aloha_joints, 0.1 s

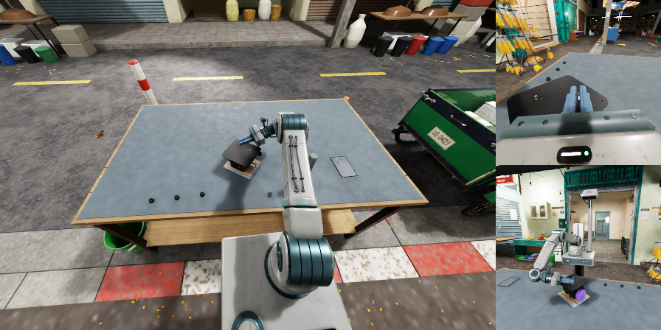R joints 7 71 -2 63 68 99 38, 650 117 136, -25 95 -19, 96 26 7, 6. Torso joints 511. Base. Camera -1 142 756, 62 -6 -78, -10 -99 0
[0.128, 1.233, -0.036, 1.095, 1.180, 1.731, 0.666, 0.05, 0.511, 0.000, 0.000, 0.000]

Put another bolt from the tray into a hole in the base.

[0.129, 1.233, -0.037, 1.099, 1.179, 1.730, 0.661, 0.00, 0.511, 0.000, 0.000, 0.000]
